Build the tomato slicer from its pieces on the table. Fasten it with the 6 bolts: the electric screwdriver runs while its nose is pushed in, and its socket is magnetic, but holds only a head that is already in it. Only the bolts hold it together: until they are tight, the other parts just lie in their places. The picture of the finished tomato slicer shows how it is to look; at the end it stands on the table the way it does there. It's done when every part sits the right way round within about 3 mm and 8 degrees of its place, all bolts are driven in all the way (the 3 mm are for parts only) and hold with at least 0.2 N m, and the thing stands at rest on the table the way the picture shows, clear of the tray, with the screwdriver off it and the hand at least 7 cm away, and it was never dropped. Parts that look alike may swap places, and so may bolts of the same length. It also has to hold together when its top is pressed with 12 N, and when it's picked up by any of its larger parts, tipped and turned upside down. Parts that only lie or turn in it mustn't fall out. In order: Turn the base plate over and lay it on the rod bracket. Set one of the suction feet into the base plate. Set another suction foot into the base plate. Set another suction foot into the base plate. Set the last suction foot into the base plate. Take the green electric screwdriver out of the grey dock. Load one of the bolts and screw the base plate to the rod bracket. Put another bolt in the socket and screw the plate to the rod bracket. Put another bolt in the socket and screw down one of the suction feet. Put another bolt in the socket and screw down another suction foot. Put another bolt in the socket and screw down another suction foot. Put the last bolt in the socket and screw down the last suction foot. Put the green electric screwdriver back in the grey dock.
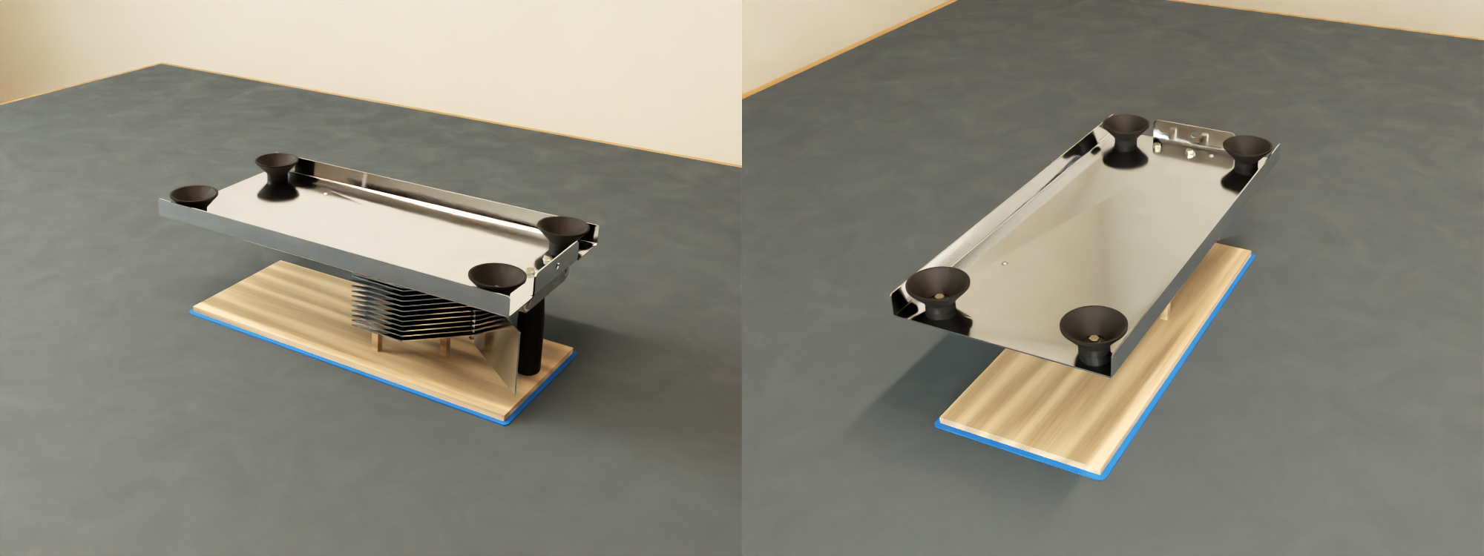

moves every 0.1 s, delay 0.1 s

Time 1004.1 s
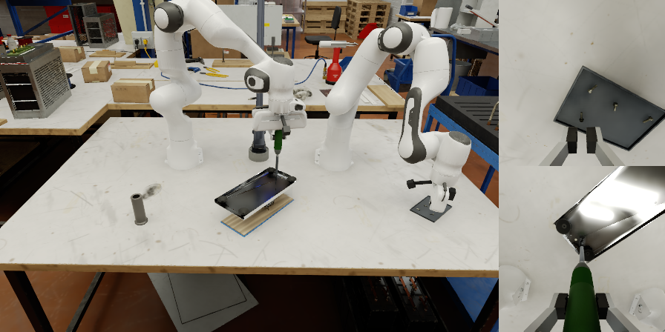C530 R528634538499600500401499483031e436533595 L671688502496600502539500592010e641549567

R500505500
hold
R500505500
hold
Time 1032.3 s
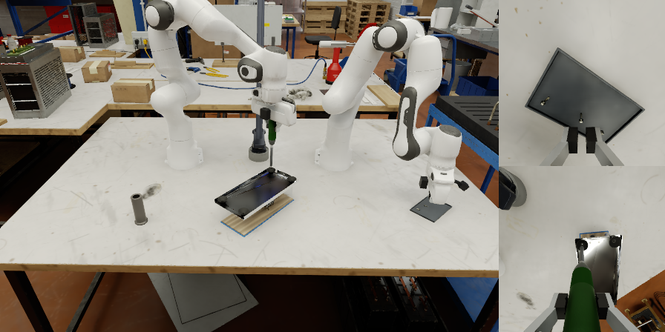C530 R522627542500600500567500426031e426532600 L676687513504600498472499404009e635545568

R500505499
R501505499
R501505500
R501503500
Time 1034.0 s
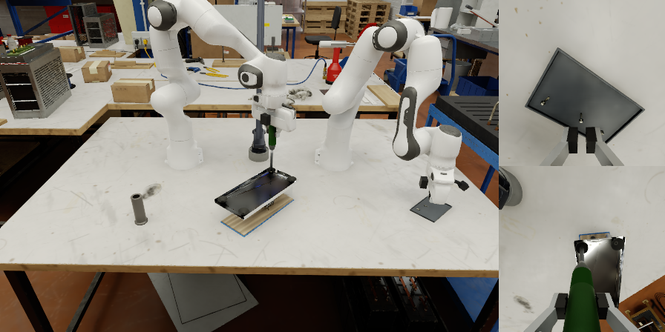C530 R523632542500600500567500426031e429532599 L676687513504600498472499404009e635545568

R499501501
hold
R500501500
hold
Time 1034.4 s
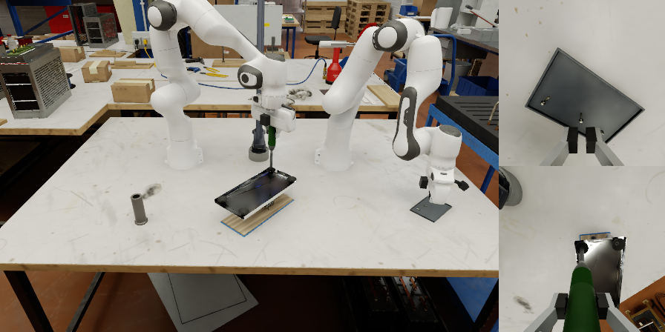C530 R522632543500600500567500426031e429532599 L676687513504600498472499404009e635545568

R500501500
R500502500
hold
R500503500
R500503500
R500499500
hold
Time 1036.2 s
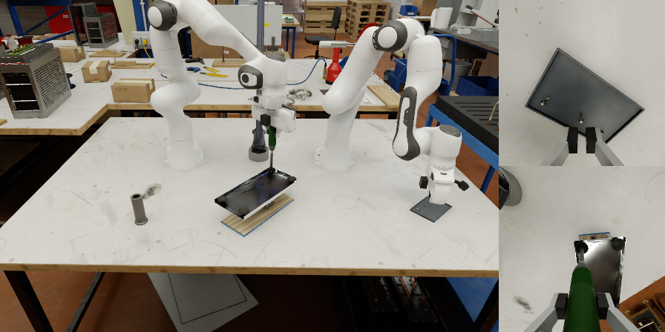C530 R523632542500600500567500426031e429532599 L676687513504600498472499404009e635545568

hold
R499500500
hold
R500500499
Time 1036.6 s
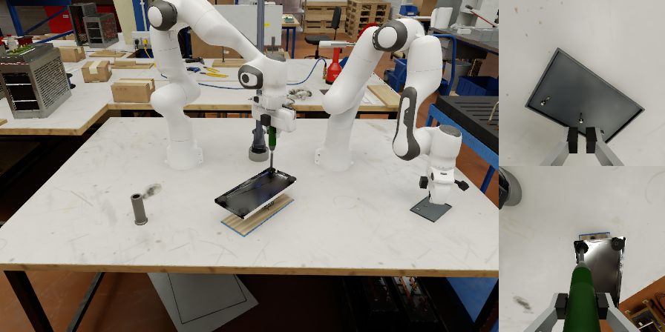C530 R522632542500600500567500426031e429532599 L676687513504600498472499404009e635545568

hold
R500499501500500500500
hold
R499500500
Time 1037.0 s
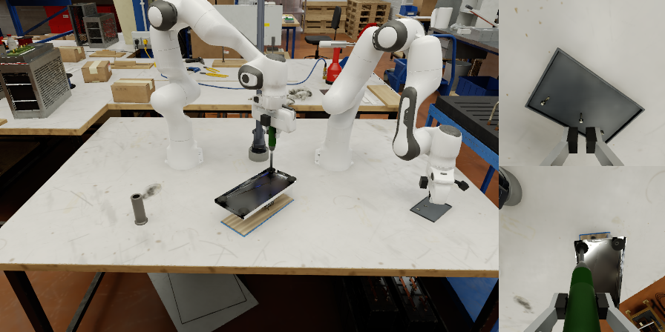C530 R522632542500600500567500426031e429532599 L676687513504600498472499404009e635545568

hold
R501500500
R501500501
R500501501
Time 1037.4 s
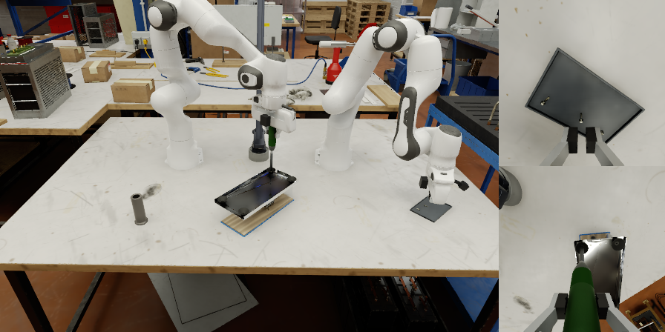C530 R522632542500600500567500426031e429532599 L676687513504600498472499404009e635545568

R499501501
hold
R500501500
hold
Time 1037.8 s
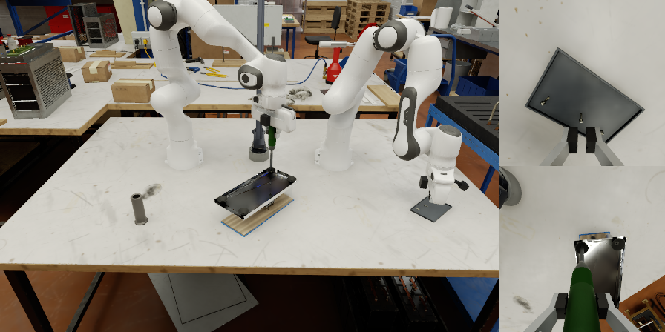C530 R522632542500600500567500426031e429532599 L676687513504600498472499404009e635545568

hold
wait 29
R500502500
R500503500
R500505500
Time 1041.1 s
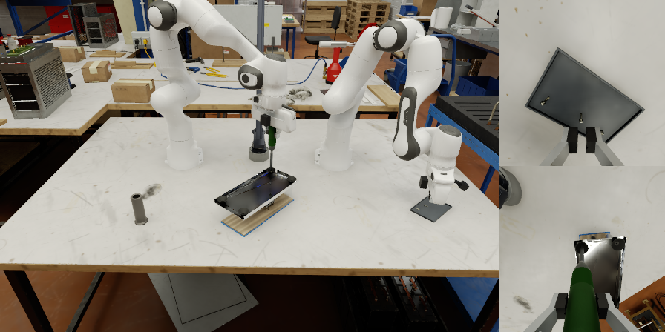C530 R522633542500600500567500426031e429532599 L676687513504600498472499404009e635545568

hold
R500504500
R500505500
hold
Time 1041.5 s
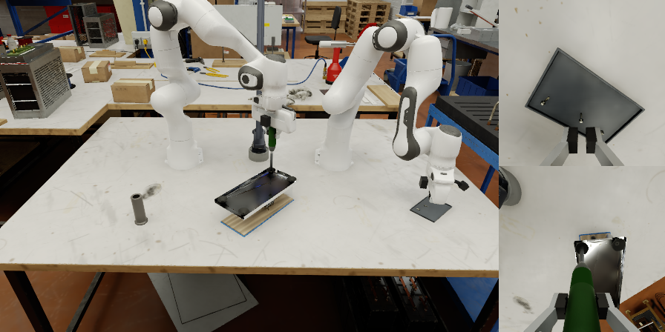C530 R522633542500600500567500426031e429532598 L676687513504600498472499404009e635545568

R500505500
R499505500
R499506500
hold
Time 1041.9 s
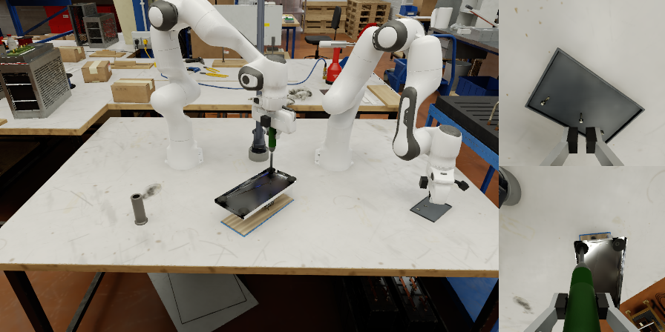C530 R523634542500600500567500426031e430532598 L676687513504600498472499404009e635545568

hold
hold
R500506501
hold
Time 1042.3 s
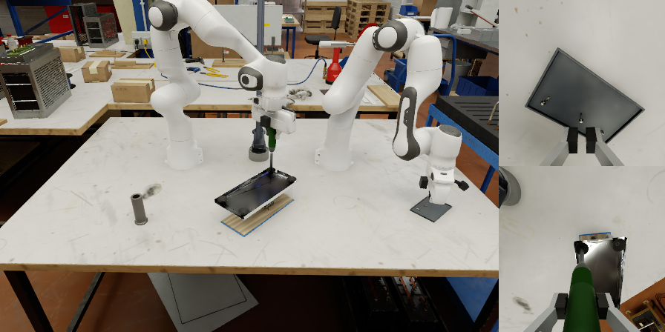C530 R522634542500600500567500426031e430532598 L676687513504600498472499404009e635545568

hold
hold
hold
hold
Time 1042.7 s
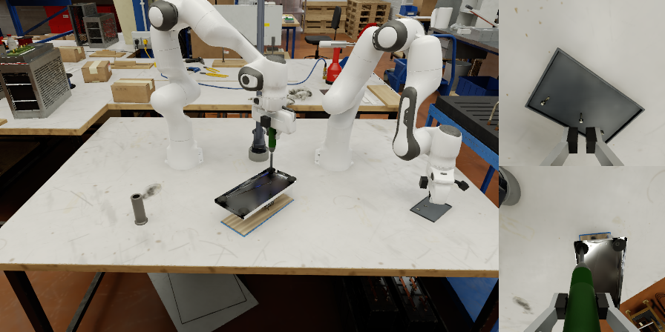C530 R523634542500600500567500426031e430532598 L676687513504600498472499404009e635545568

Re504500502
hold
R500505500
R500506500
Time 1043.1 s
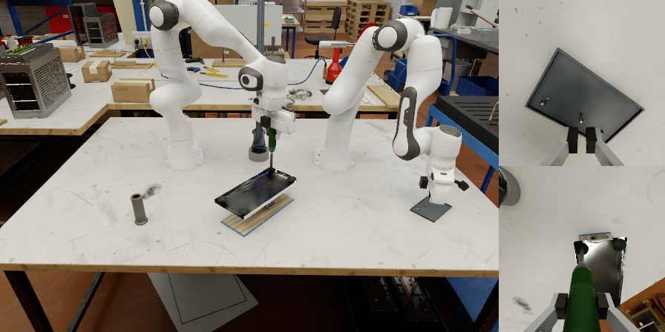C530 R523634542500600500567500426031e430532599 L676687513504600498472499404009e635545568

L500501500
L500506501
L500511501
R499505500 L500514500
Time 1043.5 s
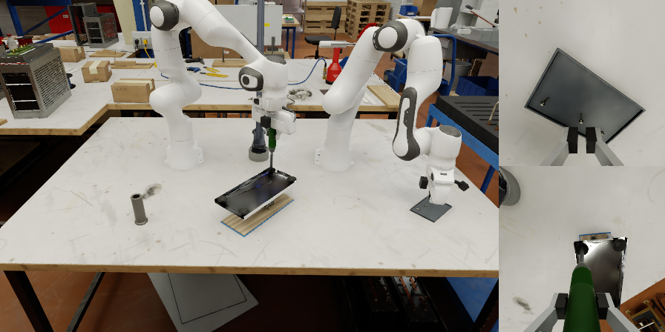C530 R523634542500600500567500426031e431532599 L676688513504600498472499404009e636546567

L501513499
L501511500
R500506500 L500507500
L500504500
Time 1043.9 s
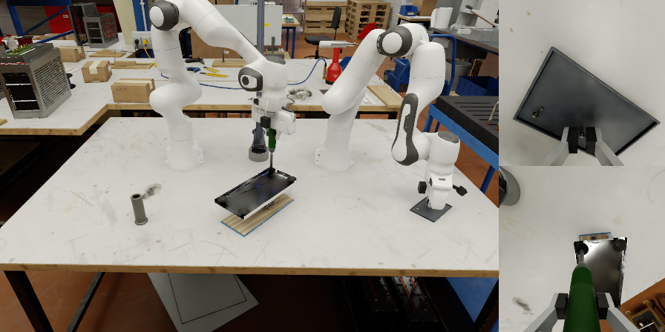C530 R522634542500600500567500426031e431532599 L676694514504600498472499404009e639549563

L500503500
L500502501
L500502501
hold
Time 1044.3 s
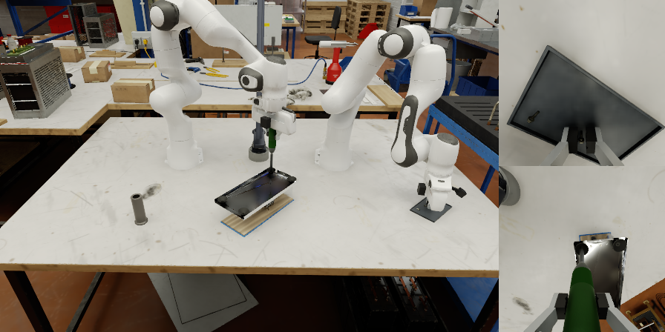C530 R523635542500600500567500426031e431532599 L676695514504600498472499404009e639550563

L500501500
L500501499
R499506500 L500501499500500500491
L500500500
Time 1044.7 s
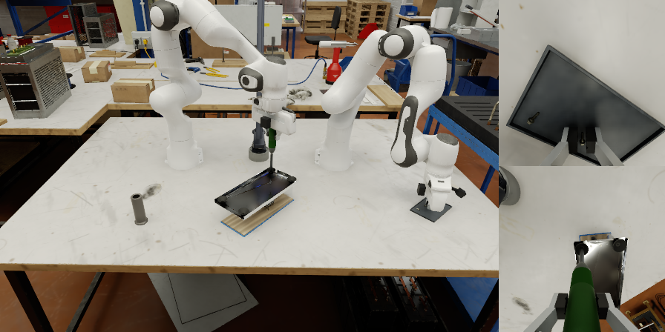C530 R523635542500600500567500426031e431532599 L676696514504600498472499404009e639551562

hold
hold
hold
hold
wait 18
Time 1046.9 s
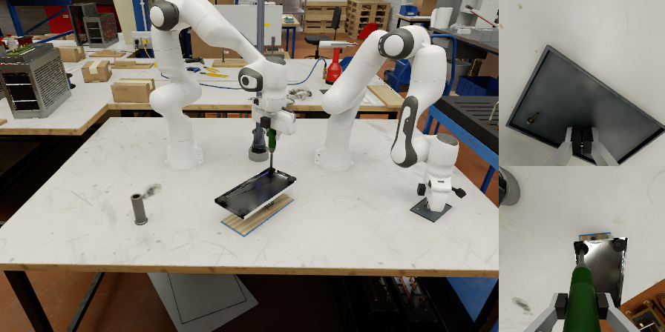C530 R522635542500600500567500426031e431532599 L676696514504600498472499404002e639551562

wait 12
R500504500 L499498500
R500498500 L499491500
R500492500 L497483500
R500487500 L490477500501500503500
R499479496 L478475500502500506500
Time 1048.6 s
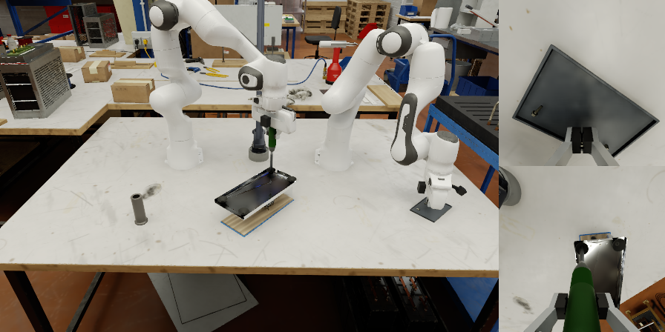C530 R522633542500600500567500426031e430532599 L675692514505600498472499404002e637548564

R498472487 L464476499502500510500
R496467476 L454479499503499513500
R493464468 L449481499503499514500
R491462463 L447482499503499514500
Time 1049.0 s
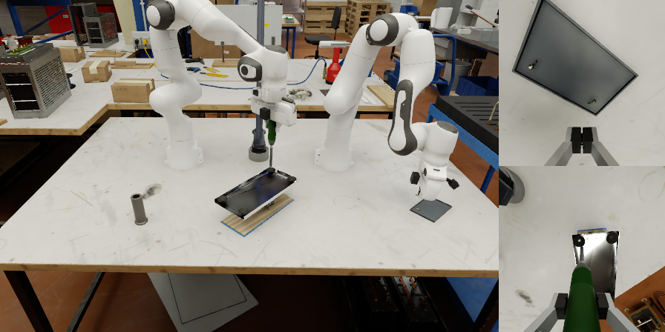C530 R521623537500600501567500426031e428532601 L662682513492600500473498404002e629541573

R492463460 L447483499504500515500
R493466460 L448484498504500515500
R494471464 L449485498503499515500
R495479472 L449486498503499515500
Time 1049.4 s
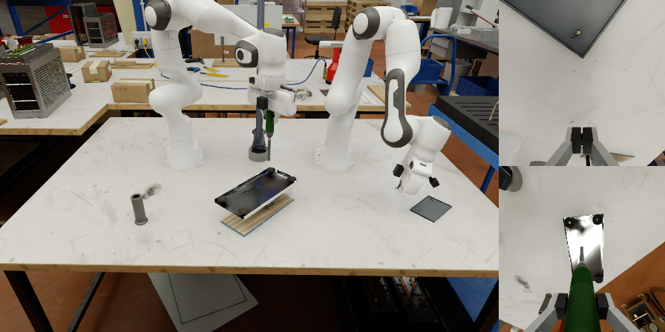C530 R518608521500600501567500426031e428532598 L640675513473596505475497403002e617536577

R497494485 L448487498504500515500
R498505495 L447487498504500515500
L448486498503499515500
L448486498503499515500
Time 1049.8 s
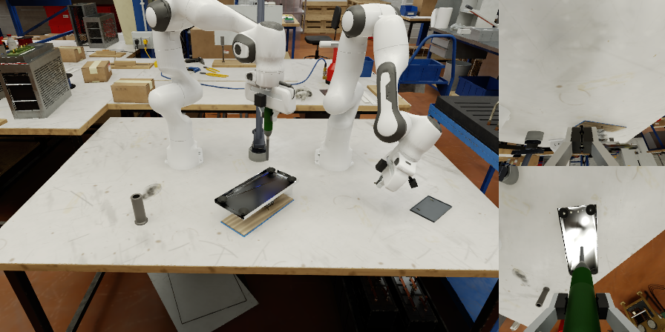C530 R516604513500600501567500426031e430532595 L618669513454588509476497403002e609534579

R500499500 L448486499503500515500
L447487499504500516500
L446487498504499516500
L446487497503499515500
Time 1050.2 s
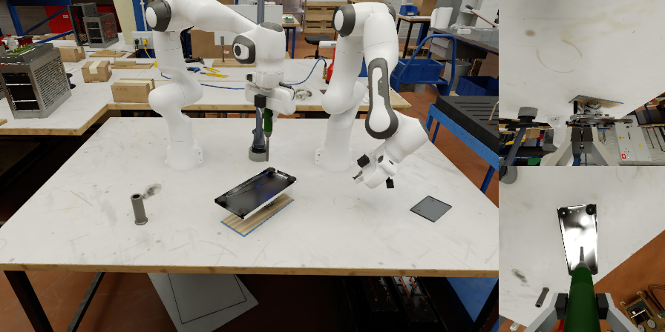C530 R516604513500600500567500426031e430532595 L596664512437576512478497403002e605534580

L447488498503500515500
L447489499504500515500
L446491499504499515500
L446491499503499515500
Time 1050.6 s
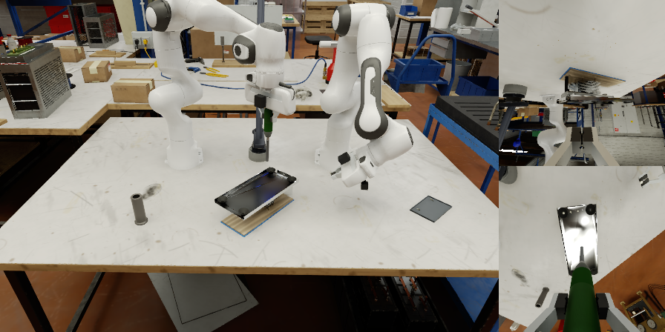C530 R516604513500600500567500426031e430532595 L573659512422561515479498402002e603534578

L446491499503499515500e509506483
L446491499504499515500
L447492498504499515500
L447494499503500515500
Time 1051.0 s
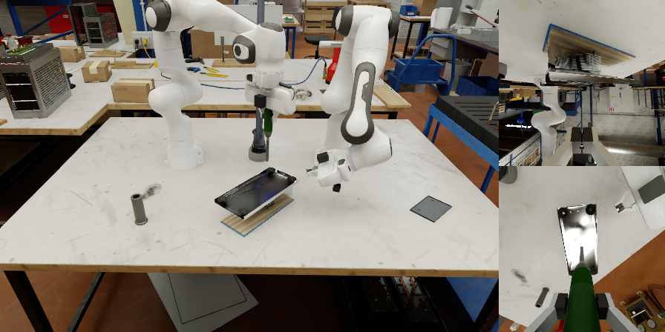C530 R516604513500600500567500426031e430532595 L550655511411543517480499402002e606536572

L447496501503500514500
L450497503503499511500
L455499504502499506500
L462500505
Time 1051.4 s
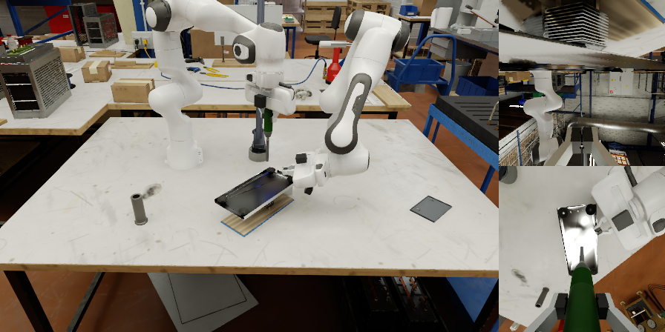C530 R516604513500600500567500426031e430532595 L531653511405526519480499402002e611542560

L473500505
L484500503
hold
hold
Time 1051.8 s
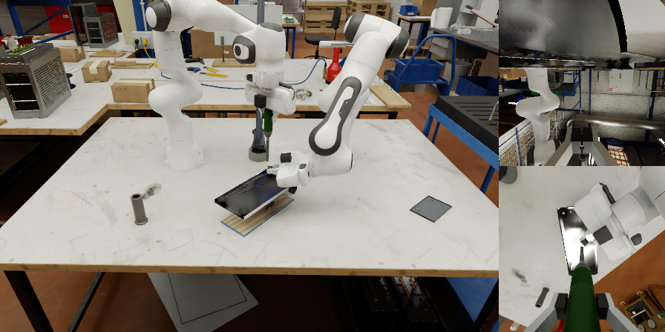C530 R516604513500600500567500426031e430532595 L516653513404522519481500402002e609544556

hold
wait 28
R500500500
R500505501
R500510501
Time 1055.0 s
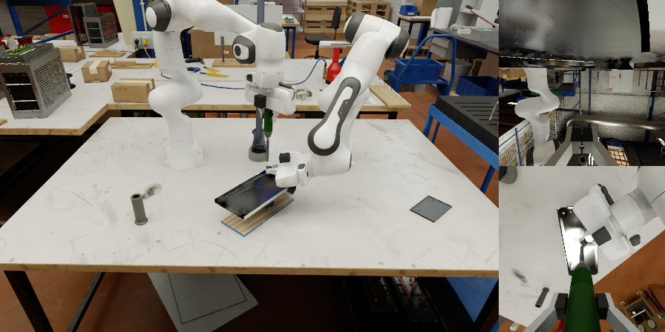C530 R516604513500600500567500426031e430532595 L516653514404522519481500402002e609544556

R500511500
R500508500
R500505500
R500503500500501500500
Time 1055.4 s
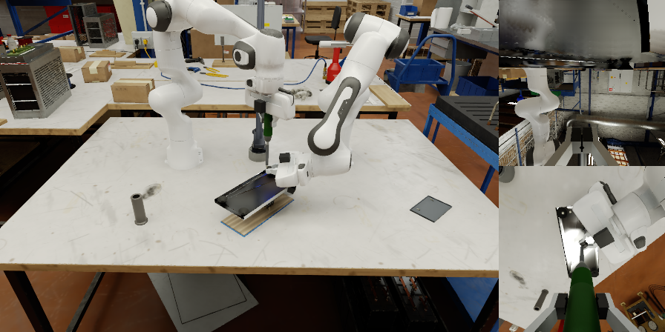C530 R516609514500600501567500426031e431532595 L516653514404522519481500402002e609544556

R500501499500506500500
R500501499500510500500
R501501500500511500500
R501500501500511500500 L499499500500500501500
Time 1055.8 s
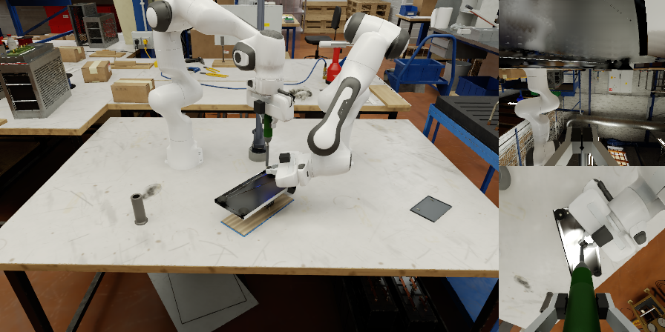C530 R516609513500600501559500419031e431532594 L516653514404523519481500402002e609544556

R500500502500511500500
R499501502500512500500 L500499500
R498501502500512500500
R498501501501511500500
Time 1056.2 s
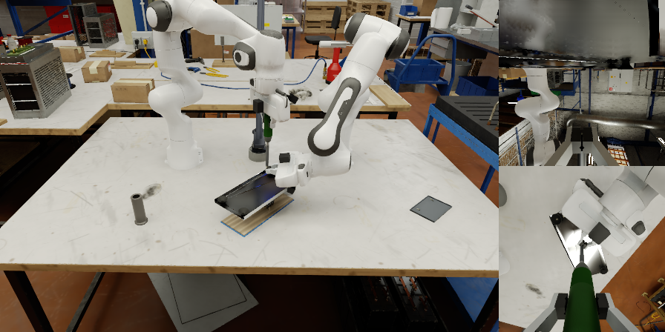C530 R516609514500600500544500410031e431532595 L516653514404522519481500402002e609544555

R499501499501511500500
R500501498500511501500
R501501498500511501500
R501501499500511500500
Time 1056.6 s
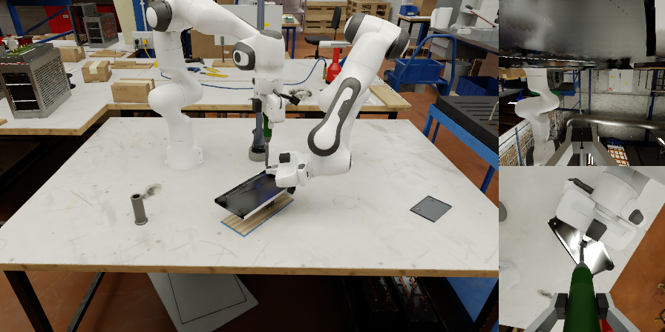C530 R516609514500600500528500404031e431532595 L516653514404522519481500402001e609544555

R501501500500512500500
R501501501500512500500
R500501502500511500500
R499501502500511499500
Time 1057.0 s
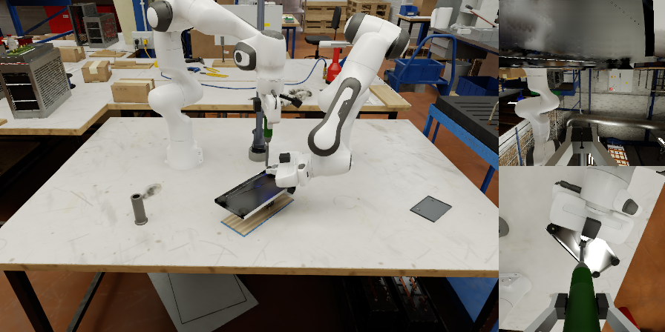C530 R516609513500600500510500401031e431533594 L516653514404522519481500402001e609544556

R499501500500511499500
R499501499501511500500
R500501499501511500500
R500501500500513500500
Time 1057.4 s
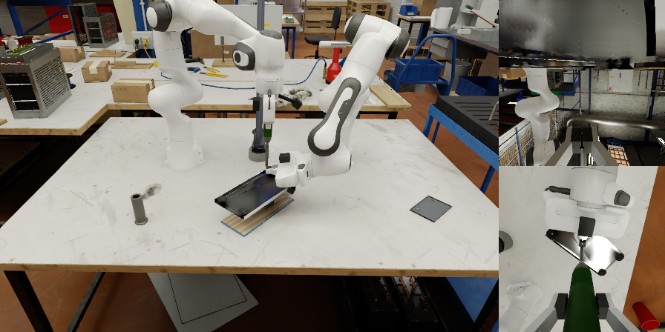C530 R516609514500600500493500400031e431532595 L516653514404522519481500402002e609544555

R500501500500519500500
R500502500500525500500
R500502499501527500500
R500501500501527500500
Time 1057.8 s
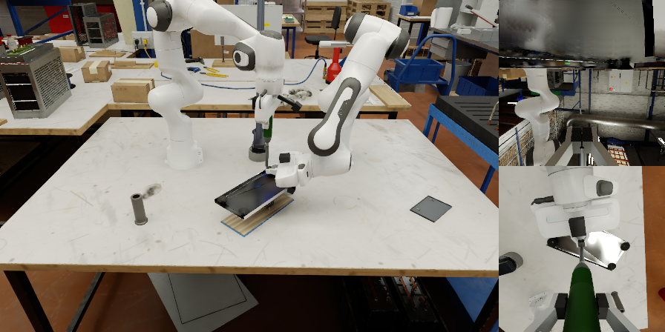C530 R516609514500600500463500407031e431532595 L516653514404522519481500402001e609544555

R500501500500528500500
R500501501500528500500
R499502500501527500500
R499502500501527500500
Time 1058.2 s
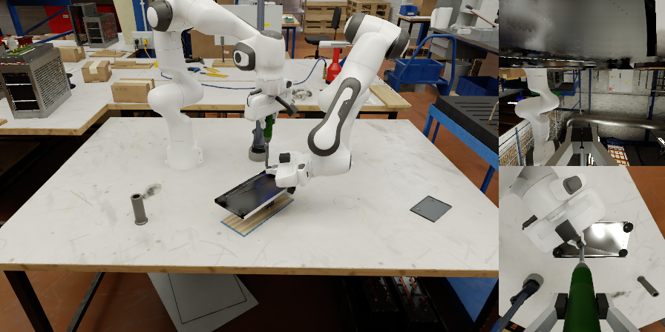C530 R516609513500600500428500430031e431532595 L516653514404522519481500402001e609544555

R499501500500527500500
R500501500500527500500
R500501500501528500500
R500501500501525500500
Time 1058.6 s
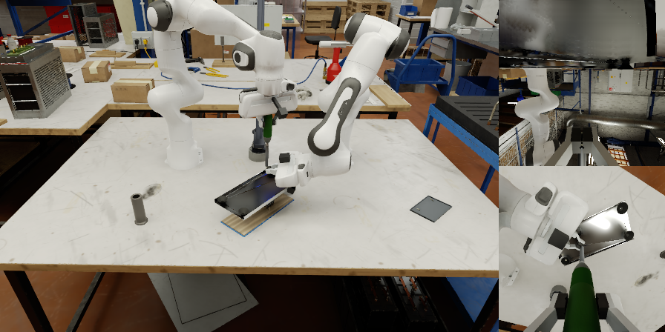C530 R516610513500600500408500460031e431532595 L516653514404522519481500402002e609544555

R500501500500515500500
hold
hold
hold
hold
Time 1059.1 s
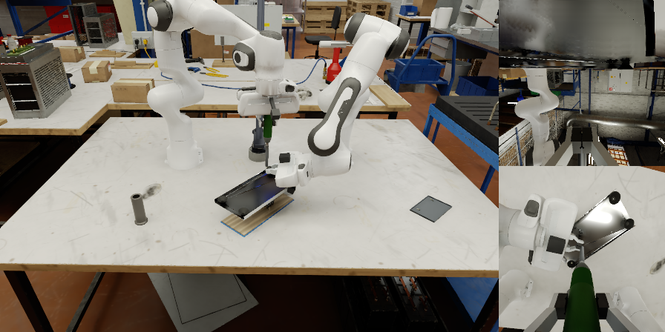C530 R516610513500600500401500484031e431532595 L516653514404522519481500402001e609544556

hold
hold
hold
hold
hold
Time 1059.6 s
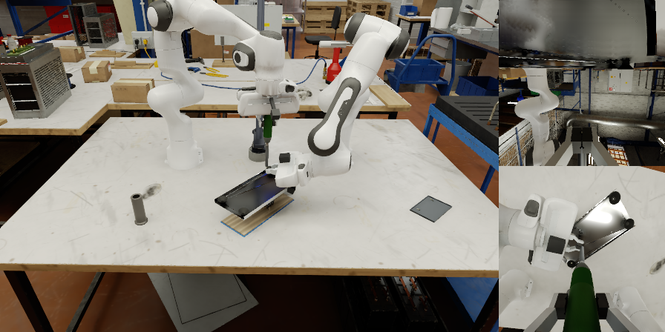C530 R516610513500600500401500483031e431532595 L516653514404522519481500402001e609544556

hold
R500500500
R500499500500499500500
R500499500500491500500
R500499500500481500500
R500500500500476500500
R500500500500475500500
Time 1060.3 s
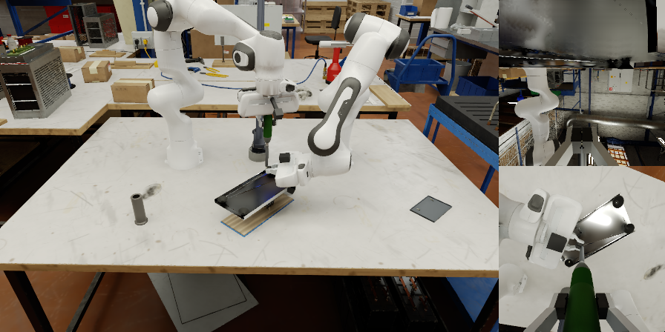C530 R516610513500600500405500469031e431532595 L516653514404522519481500402001e609544556

R501499500500475500500
R500499501500475500500
R500500501500475500500
R500500500501475500500
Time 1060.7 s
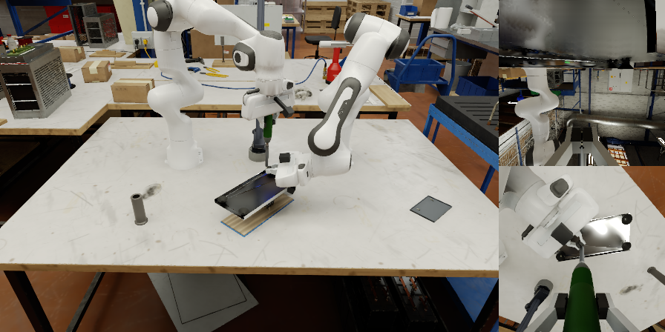C530 R516610513500600500423500436031e431532595 L516653514404522519481500402002e609544556

R500500500501475500500
R500500500500475500500
R500500501500476500500
R500500500501476500500
